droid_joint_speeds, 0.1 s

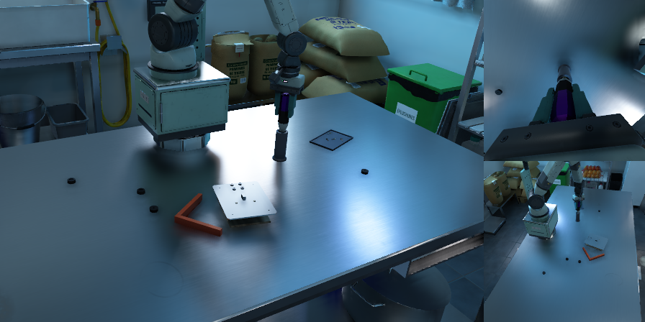R joints -23 33 26 128 -33 26 -52, 265 232 167, 0 0 -100, -79 -61 0, 32. Camera 1450 -645 749, -75 47 -46, 50 86 6

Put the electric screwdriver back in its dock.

[-0.02, 0.02, -0.03, 0.00, -0.02, -0.03, 0.02, 1.00]
